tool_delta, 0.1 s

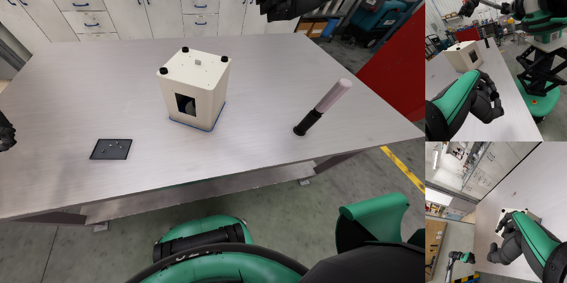R 69 58 350, -97 14 -20, -12 44 89, 20, tips 17 22 107, 17 71 108, 7 44 74, -10 40 66, -21 39 59. L -442 295 142, 30 88 -37, -93 18 -33, 9, tips 18 -29 106, 18 -62 108, 6 -45 66, -10 -42 58, -21 -41 53. Base. Camera 441, 4 85 53, 100 -5 0

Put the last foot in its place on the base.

R491483513501504522500t500500500i500500500m500500500r500500500l501500500 L508453476511515484496t500499499i501505497m500500500r500500500l500500500 B500500500
